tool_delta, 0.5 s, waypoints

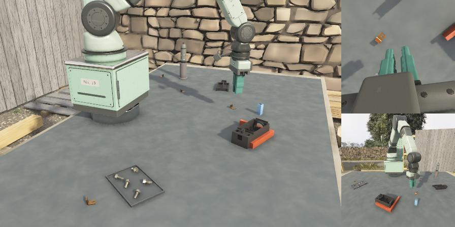R 262 378 1104, 0 100 0, 15 0 -99, 14. Camera 476, 0 40 92, 100 1 0

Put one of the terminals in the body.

R507449523500500436500
